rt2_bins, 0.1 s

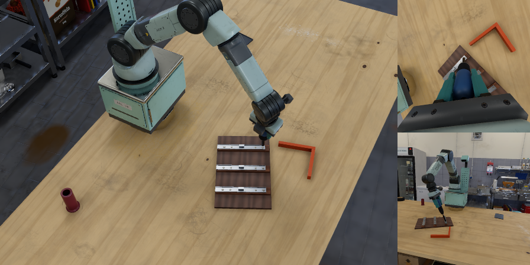R 495 -16 188, -16 32 -93, 97 -14 -22, 36. Camera 917 -1001 1465, -37 53 -77, 86 51 -6

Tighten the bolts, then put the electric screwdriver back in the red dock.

0 130 122 130 113 121 127 185
